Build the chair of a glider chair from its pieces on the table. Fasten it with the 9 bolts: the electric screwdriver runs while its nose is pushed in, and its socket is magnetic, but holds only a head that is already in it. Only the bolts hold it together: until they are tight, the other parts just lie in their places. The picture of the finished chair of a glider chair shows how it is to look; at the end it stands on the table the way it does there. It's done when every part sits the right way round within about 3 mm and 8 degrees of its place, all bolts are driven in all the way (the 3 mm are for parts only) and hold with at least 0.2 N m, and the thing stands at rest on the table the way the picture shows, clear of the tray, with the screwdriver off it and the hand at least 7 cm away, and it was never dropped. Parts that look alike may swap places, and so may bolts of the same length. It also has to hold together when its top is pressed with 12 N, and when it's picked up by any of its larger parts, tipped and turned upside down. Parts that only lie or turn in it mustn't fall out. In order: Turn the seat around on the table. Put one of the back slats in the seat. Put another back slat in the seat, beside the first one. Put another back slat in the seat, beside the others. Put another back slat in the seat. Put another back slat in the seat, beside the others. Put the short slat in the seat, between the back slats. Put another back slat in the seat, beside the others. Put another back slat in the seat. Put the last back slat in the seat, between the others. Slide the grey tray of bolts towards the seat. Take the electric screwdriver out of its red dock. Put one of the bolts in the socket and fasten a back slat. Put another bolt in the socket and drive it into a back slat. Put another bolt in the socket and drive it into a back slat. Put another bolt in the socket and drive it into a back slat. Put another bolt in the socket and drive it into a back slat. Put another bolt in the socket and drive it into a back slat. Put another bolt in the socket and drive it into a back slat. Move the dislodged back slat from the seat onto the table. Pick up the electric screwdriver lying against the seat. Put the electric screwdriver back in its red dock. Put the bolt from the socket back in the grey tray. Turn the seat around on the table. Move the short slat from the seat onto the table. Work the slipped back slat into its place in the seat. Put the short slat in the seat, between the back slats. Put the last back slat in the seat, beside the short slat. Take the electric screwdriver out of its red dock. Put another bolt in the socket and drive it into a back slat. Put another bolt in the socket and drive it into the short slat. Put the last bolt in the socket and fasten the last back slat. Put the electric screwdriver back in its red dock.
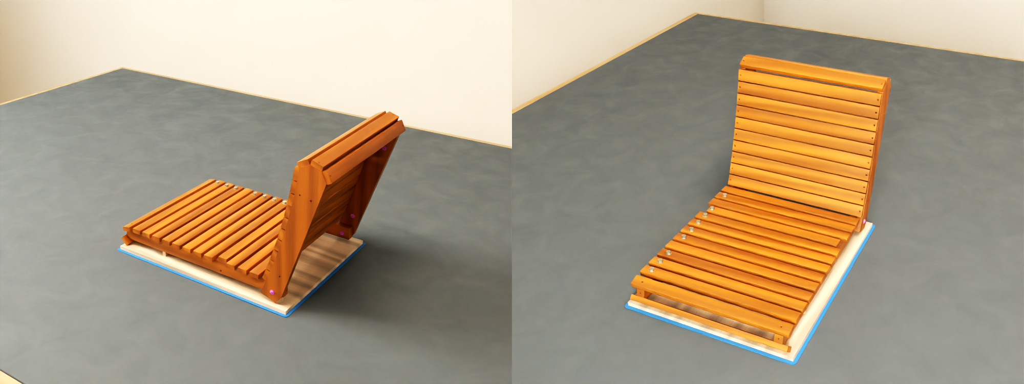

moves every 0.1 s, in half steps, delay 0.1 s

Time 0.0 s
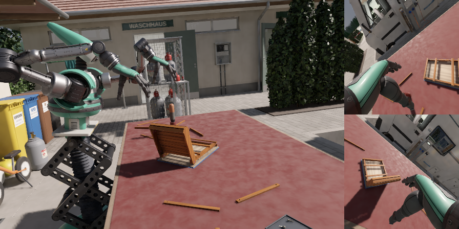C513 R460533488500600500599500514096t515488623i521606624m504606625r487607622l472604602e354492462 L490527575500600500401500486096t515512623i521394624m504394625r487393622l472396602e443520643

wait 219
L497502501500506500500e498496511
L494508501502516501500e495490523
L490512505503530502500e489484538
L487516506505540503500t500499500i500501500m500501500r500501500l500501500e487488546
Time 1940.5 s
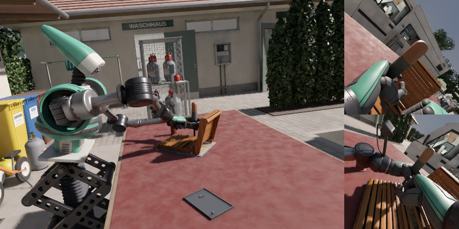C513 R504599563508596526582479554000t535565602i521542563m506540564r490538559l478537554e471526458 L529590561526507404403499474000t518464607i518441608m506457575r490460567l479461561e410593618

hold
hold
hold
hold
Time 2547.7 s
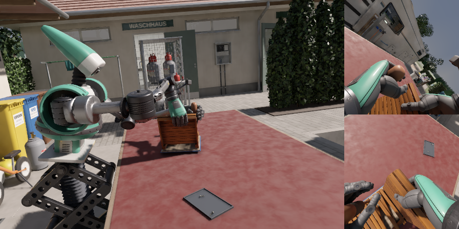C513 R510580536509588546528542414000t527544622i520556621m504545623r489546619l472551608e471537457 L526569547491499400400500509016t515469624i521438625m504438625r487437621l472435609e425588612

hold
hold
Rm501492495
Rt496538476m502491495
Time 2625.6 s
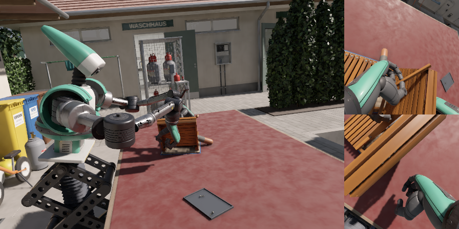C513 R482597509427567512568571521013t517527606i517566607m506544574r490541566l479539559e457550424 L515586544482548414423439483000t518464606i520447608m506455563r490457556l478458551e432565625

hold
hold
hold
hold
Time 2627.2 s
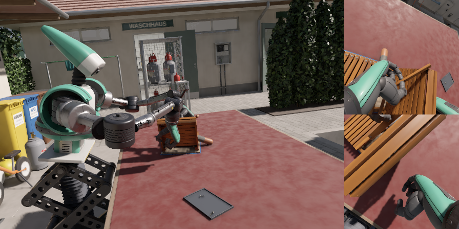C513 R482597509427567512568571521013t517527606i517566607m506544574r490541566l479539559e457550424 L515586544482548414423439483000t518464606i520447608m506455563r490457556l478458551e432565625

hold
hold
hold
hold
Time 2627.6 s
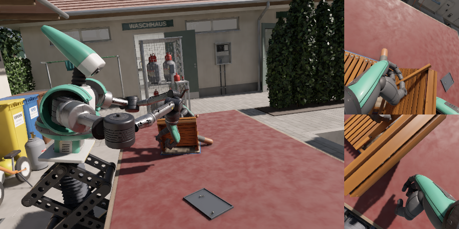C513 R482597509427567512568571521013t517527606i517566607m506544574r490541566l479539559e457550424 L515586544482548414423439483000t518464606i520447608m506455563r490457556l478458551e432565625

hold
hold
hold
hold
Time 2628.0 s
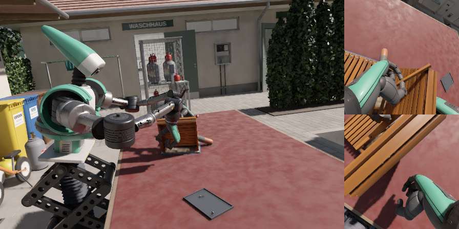C513 R482597509427567512568571521013t517527606i517566607m506544574r490541566l479539559e457550424 L515586544482548414423439483000t518464606i520447608m506455563r490457556l478458551e432565625

hold
hold
hold
hold
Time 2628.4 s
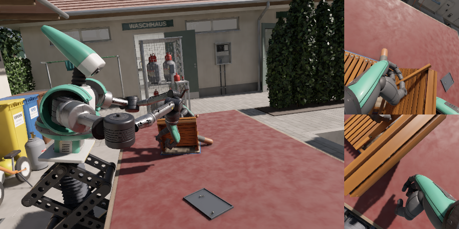C513 R482597509427567512568571521013t517527606i517566607m506544574r490541566l479539559e457550424 L515586544482548414423439483000t518464606i520447608m506455563r490457556l478458551e432565625

hold
hold
hold
hold
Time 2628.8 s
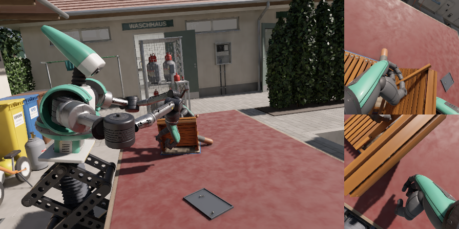C513 R482597509427567512568571521013t517527606i517566607m506544574r490541566l479539559e457550424 L515586544482548414423439483000t518464606i520447608m506455563r490457556l478458551e432565625

hold
hold
hold
hold
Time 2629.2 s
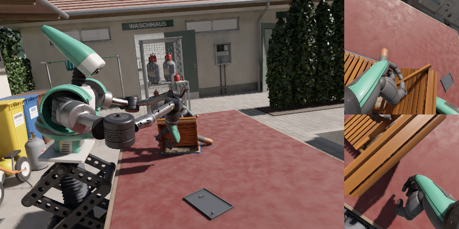C513 R482597509427567512568571521013t517527606i517566607m506544574r490541566l479539559e457550424 L515586544482548414423439483000t518464606i520447608m506455563r490457556l478458551e432565625

hold
hold
hold
L500498500498500499500
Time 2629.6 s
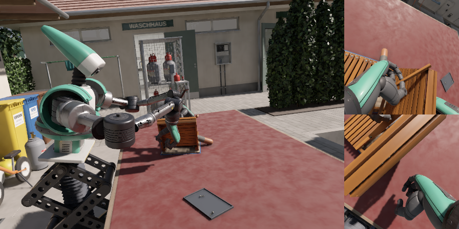C513 R482597509427567512568571521013t517527606i517566607m506544574r490541566l479539559e457550424 L515586544482548414423439483000t518464606i520447608m506455563r490457556l478458551e432565625

L501496503494498498500
L498494506492498497500
L497494508489498495500
L497494508488498492500
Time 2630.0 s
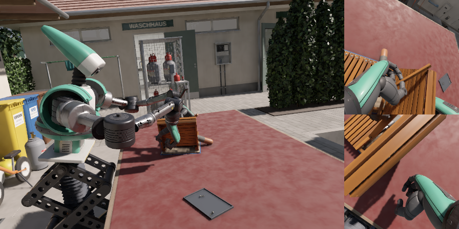C513 R482597509427567512568571521013t517527606i517566607m506544574r490541566l479539559e457550424 L515585544483545412422440484000t518464606i520447608m506455563r490457556l478458551e431566625

L496492507488498492500
L494490506488500490500
L494490506489500488500
L494492506490500486500
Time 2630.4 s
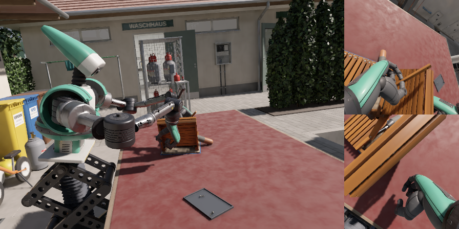C513 R482597509427567512568571521013t517527606i517566607m506544574r490541566l479539559e457550424 L514584545487538409418444488000t518464606i520447608m506455563r490457556l478458551e427568628

L492492502493502488500
L491494499496504488500
L491494499498504489500
L494496498499504490500
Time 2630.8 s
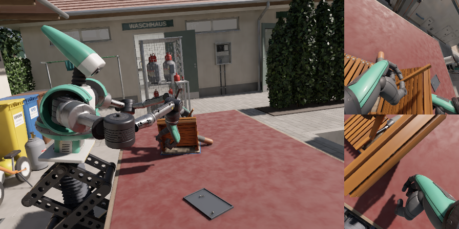C513 R482597509427567512568571521013t517527606i517566607m506544574r490541566l479539559e457550424 L513582546488536407414450492000t518464606i520447608m506455563r490457556l478458551e423570630

L494496498500504493500
hold
L498498499499500497500
hold
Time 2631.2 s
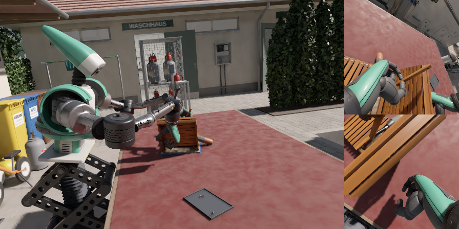C513 R482597509427567512568571521013t517527606i517566607m506544574r490541566l479539559e457550424 L512582546488536407411454494000t518464606i520447608m506455563r490457556l478458551e422570630

hold
Lt502493497
hold
hold
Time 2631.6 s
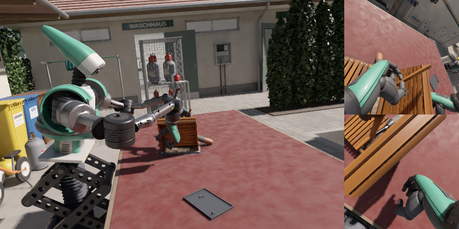C513 R482597509427567512568571521013t517527606i517566607m506544574r490541566l479539559e457550424 L512582546489536407411455493000t518464606i520447608m506455563r490457556l478458551e422570630

hold
hold
hold
hold
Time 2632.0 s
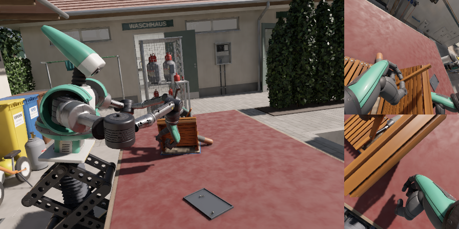C513 R482597509427567512568571521013t517527606i517566607m506544574r490541566l479539559e457550424 L512582546489536407411454493000t519464606i520447608m506455563r490457556l478458551e422570630

hold
hold
hold
Li501508495
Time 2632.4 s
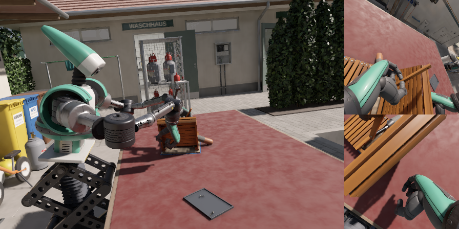C513 R482597509427567512568571521013t517527606i517566607m506544574r490541566l479539559e457550424 L512582546489536407411454493000t519464606i520447608m506455563r490457556l478458551e422570630

hold
hold
hold
hold
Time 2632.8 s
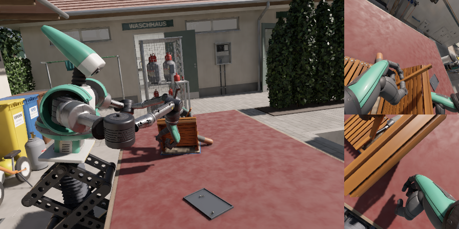C513 R482597509427567512568571521013t517527606i517566607m506544574r490541566l479539559e457550424 L512582546489536407411454493000t520464606i522447608m506455563r490457556l478458551e422570630

Li498508494
hold
hold
Li500507495
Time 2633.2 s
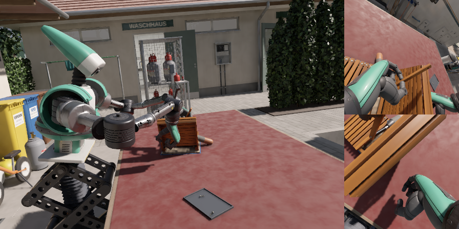C513 R482597509427567512568571521013t517527606i517566607m506544574r490541566l479539559e457550424 L512582546489536407411454493000t519464606i520447608m506455563r490457556l478458551e422570630

hold
hold
hold
hold
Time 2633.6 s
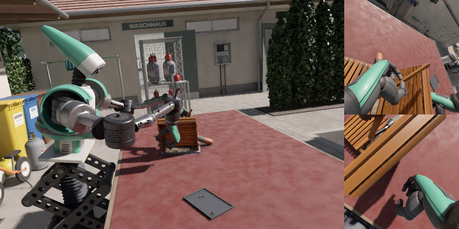C513 R482597509427567512568571521013t517527606i517566607m506544574r490541566l479539559e457550424 L512582546489536407411455493000t519464606i519447608m506455562r490457556l478458551e422570630

hold
hold
hold
hold
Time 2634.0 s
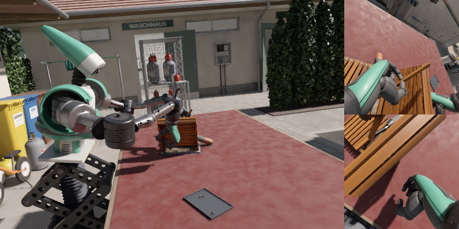C513 R482597509427567512568571521013t517527606i517566607m506544574r490541566l479539559e457550424 L512582546489536407411454493000t519464606i519447608m506455562r490457556l478458551e422570630

hold
hold
hold
hold
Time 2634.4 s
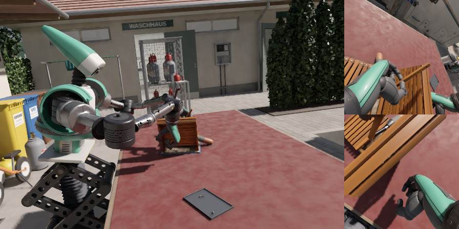C513 R482597509427567512568571521013t517527606i517566607m506544574r490541566l479539559e457550424 L512582546489536407411454493000t519464606i519447608m506455562r490457556l478458551e422570630

hold
Lt501493497
hold
hold
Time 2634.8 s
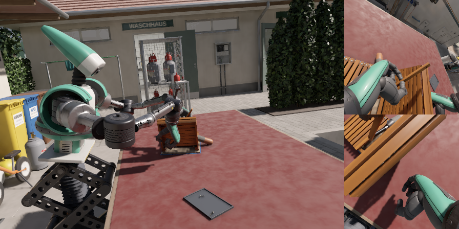C513 R482597509427567512568571521013t517527606i517566607m506544574r490541566l479539559e457550424 L512582546489536407411454493000t519464606i519447608m506455562r490457556l478458551e422570630

hold
hold
hold
hold
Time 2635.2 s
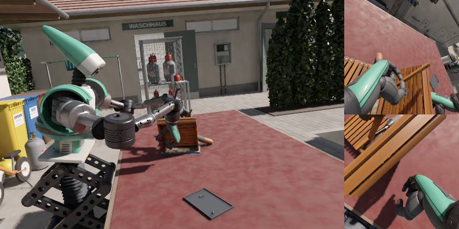C513 R482597509427567512568571521013t517527606i517566607m506544574r490541566l479539559e457550424 L512582546489536407411454493000t519464606i519447608m506455562r490457556l478458551e422570630

hold
hold
hold
hold
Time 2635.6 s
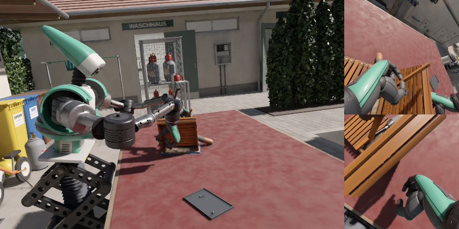C513 R482597509427567512568571521013t517527606i517566607m506544574r490541566l479539559e457550424 L512582546489536407411454493000t519464606i519447608m506455562r490457556l478458551e422570630

Lt500493497
hold
hold
hold
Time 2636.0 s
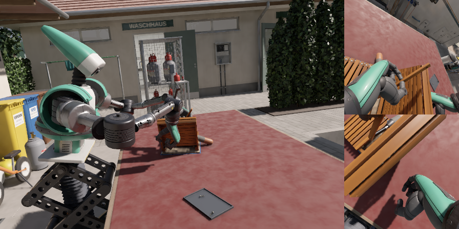C513 R482597509427567512568571521013t517527606i517566607m506544574r490541566l479539559e457550424 L512582546489536407411454493000t518464606i519447608m506455562r490457556l478458551e422570630

hold
hold
hold
hold
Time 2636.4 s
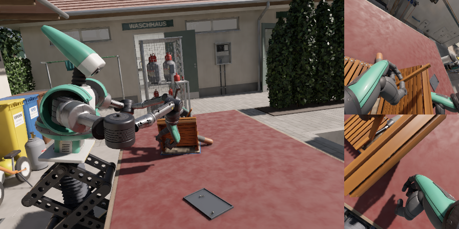C513 R482597509427567512568571521013t517527606i517566607m506544574r490541566l479539559e457550424 L512582546489536407411454493000t518464606i519447608m506455563r490457556l478458551e422570630

hold
hold
hold
hold
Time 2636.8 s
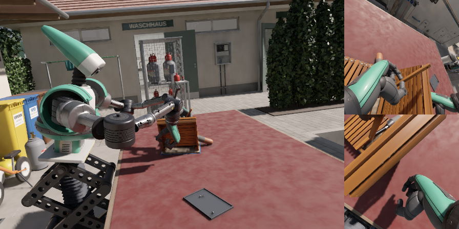C513 R482597509427567512568571521013t517527606i517566607m506544574r490541566l479539559e457550424 L512582546489536407411454493000t518464606i519447608m506455562r490457556l478458551e422570630

hold
hold
hold
hold
